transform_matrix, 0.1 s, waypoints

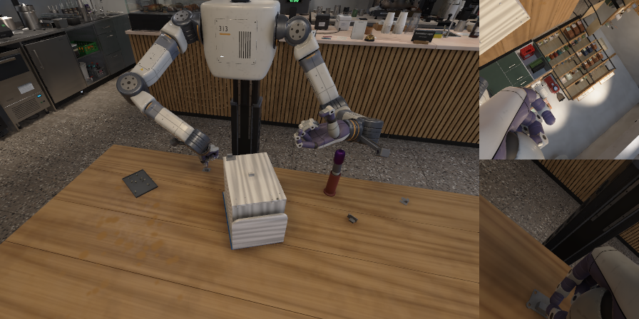R 335 -93 38, 0 0 -100, -100 -4 0, 0, tips 16 40 122, 17 52 122, 7 43 71, -9 40 63, -21 39 57. L 559 282 423, 35 -58 74, -29 68 67, 33, tips 15 -14 109, 15 -80 110, 7 -44 74, -10 -40 66, -21 -39 59. Base. Camera 1102 227 712, -77 -17 -62, -21 98 0
right matrix: 0.042 -0.999 -0.004 0.335 -0.999 -0.042 0.003 -0.093 -0.003 0.003 -1.000 0.038; gripper: 0.000; thumb: 0.016 0.040 0.122; index: 0.017 0.052 0.122; middle: 0.007 0.043 0.071; ring: -0.009 0.040 0.063; little: -0.021 0.039 0.057
left matrix: 0.892 -0.285 0.352 0.559 0.446 0.684 -0.577 0.282 -0.076 0.671 0.737 0.423; gripper: 0.033; thumb: 0.015 -0.014 0.109; index: 0.015 -0.080 0.110; middle: 0.007 -0.044 0.074; ring: -0.010 -0.040 0.066; little: -0.021 -0.039 0.059
base: 0.000 0.000 0.000

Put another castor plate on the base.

right matrix: 0.042 -0.999 -0.009 0.335 -0.999 -0.042 0.006 -0.093 -0.006 0.009 -1.000 0.023; gripper: 0.006; thumb: 0.015 0.032 0.125; index: 0.015 0.063 0.125; middle: 0.006 0.043 0.074; ring: -0.009 0.040 0.066; little: -0.021 0.039 0.059
left matrix: 0.893 -0.282 0.352 0.559 0.444 0.684 -0.579 0.282 -0.077 0.673 0.735 0.423; index: 0.015 -0.081 0.110; middle: 0.007 -0.043 0.073; ring: -0.010 -0.040 0.065
